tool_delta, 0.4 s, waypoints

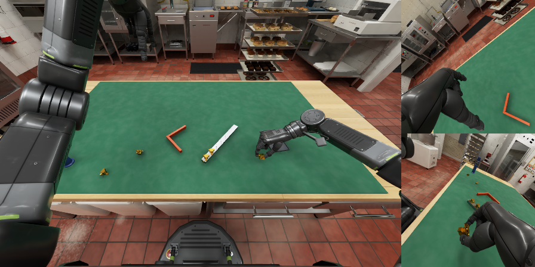R 262 501 308, -24 94 -24, -97 -22 13, 10, tips 15 28 124, 15 63 125, 7 45 63, -10 43 56, -22 42 51. L -164 146 478, 0 100 0, 0 0 -100, 70, tips 15 11 123, 15 -104 124, 6 -44 75, -10 -40 66, -22 -39 60. Base. Head 0 46. Camera 593, 0 76 65, 100 0 0

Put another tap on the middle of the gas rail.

R480578497487546541490t501509497i502491497m500500500r499500500l501499500 L505502520504511507464t500471504i500530504m500500497r500500497l501500497 B500500500
